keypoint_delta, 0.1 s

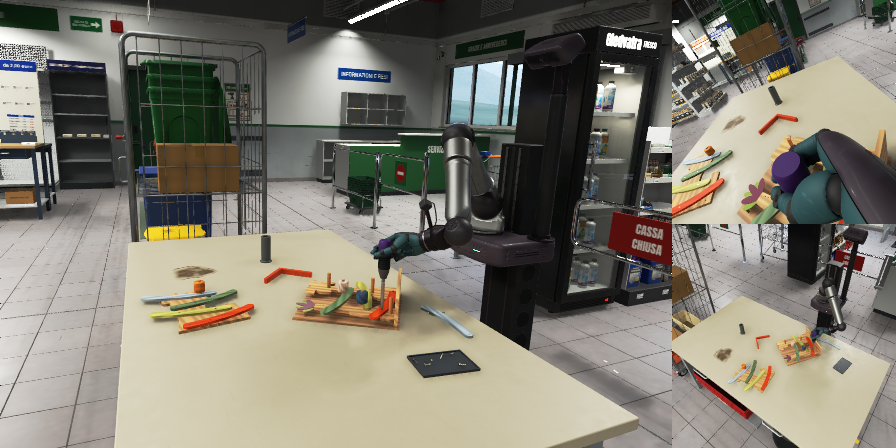R 128 370 1270, -85 51 -12, -13 1 99, 1, tips 17 42 122, 23 59 125, 6 58 124, -10 44 56, -22 42 51. Base. Camera 573, 1 22 98, 100 -3 0

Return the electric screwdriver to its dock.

R500499500500501505501501496t500507497i500495498m500497498r500500499l501500500
